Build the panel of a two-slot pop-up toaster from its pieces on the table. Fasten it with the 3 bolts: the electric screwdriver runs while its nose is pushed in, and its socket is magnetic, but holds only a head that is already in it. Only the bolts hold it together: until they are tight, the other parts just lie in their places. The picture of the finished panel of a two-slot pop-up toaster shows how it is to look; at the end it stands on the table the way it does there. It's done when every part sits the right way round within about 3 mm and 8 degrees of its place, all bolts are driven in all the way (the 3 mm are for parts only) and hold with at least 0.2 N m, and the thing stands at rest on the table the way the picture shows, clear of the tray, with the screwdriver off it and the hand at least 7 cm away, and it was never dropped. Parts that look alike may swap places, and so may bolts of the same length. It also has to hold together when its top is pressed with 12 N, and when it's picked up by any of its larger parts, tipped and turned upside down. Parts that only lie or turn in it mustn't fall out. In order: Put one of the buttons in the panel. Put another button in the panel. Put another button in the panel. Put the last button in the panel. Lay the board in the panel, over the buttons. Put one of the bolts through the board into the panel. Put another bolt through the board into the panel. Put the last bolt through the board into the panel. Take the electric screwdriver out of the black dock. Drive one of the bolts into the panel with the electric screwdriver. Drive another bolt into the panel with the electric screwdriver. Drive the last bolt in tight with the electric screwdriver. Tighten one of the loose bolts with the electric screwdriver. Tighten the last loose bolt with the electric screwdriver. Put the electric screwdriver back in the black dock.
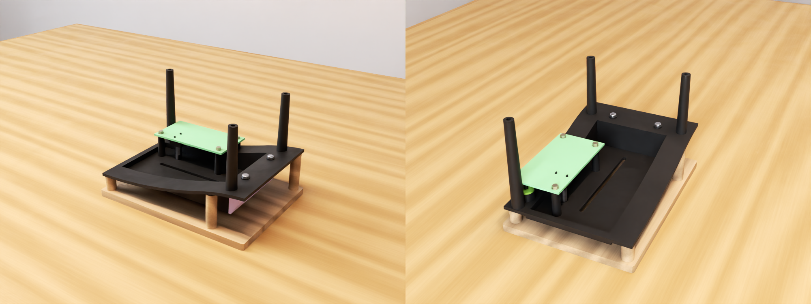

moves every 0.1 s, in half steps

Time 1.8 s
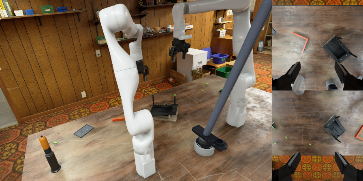C526 R562587529500600498410499456085e629504489 L489607498499600501590500544085e474507423

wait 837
R501500502
R506500505500504500500
R517498514500514500500
R535496531500530500500
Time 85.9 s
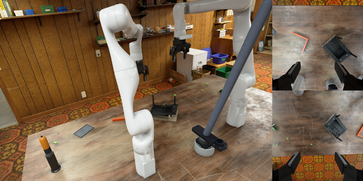C526 R565587531500600498407499462085e630504489 L489607498499600501590500544085e474507423

R552500547500542500500
R564514558500550500500
R568526561500552500500
R573538562500554500500
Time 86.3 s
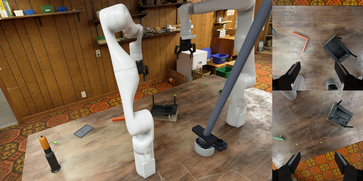C526 R578590543500600499400500498085e632503488 L489607498499600501590500544085e474507423

R570544560500554500460
R568546561500554500460
R567546561500554500460
R568550561500554500500
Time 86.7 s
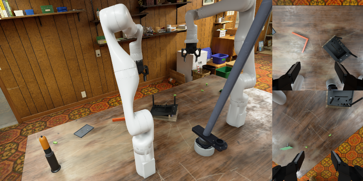C526 R592600556499600498407500537058e634504492 L489607498499600501590500544085e474507423

R568552559502552499460
R566552559502554499475
R564552558502554499500
R565556556500554500500
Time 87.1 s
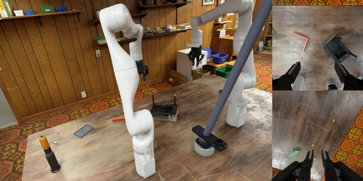C526 R605612568499600499429500570023e635506499 L489607498499600501590500544085e474507423

R563556556500552500500
R563558556502552499500
R561558557502554499500
R563558556502554499500
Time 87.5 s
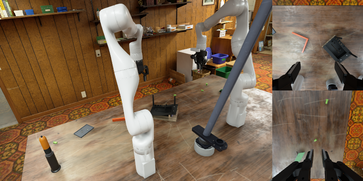C526 R619624580499600499462501592023e636511510 L489607498499600501590500544085e474507423

R561560557502554499500
R560562555502554499500
R558566554502554501500
R558566554502552499500
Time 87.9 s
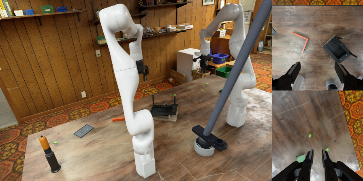C526 R631637592499600500501500600023e637518523 L489607498499600501590500544085e474507423

R560566553500552500500
R555568550500554500500
R554572546502554499500
R543574539502550499500
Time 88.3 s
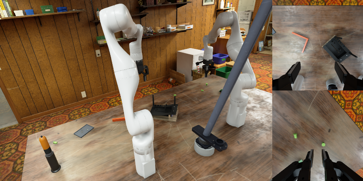C526 R643652603499600500539500592023e639528536 L489607498499600501590500544085e474507423

R535566531502542499500
R521544521502528499500
R510520512502514499500
R503506503
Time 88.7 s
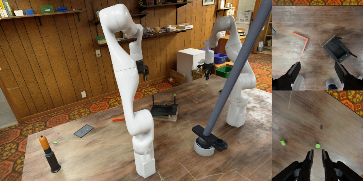C526 R647660607499600501555500583023e640535543 L489607498499600501590500544085e474507423

hold
hold
hold
hold
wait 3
